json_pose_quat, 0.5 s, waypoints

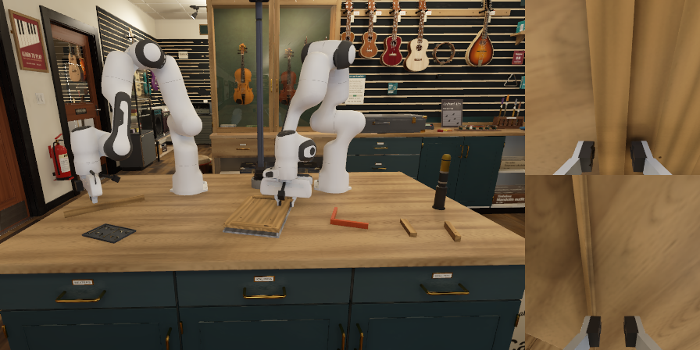R 336 -678 64, 0 0 -100, 78 63 0, 22. L 363 93 43, -1 0 -100, -26 -96 0, 35. Camera 1476 -19 463, -97 2 -26, 2 100 -1
{"right": {"position": [0.336, -0.678, 0.064], "rotation": [0.000, -0.431, -0.902, 0.001], "gripper": 0.022}, "left": {"position": [0.363, 0.093, 0.043], "rotation": [0.000, 0.991, -0.133, -0.003], "gripper": 0.035}}

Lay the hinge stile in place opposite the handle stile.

{"right": {"position": [0.307, -0.688, 0.041], "rotation": [0.000, -0.432, -0.902, 0.001]}}
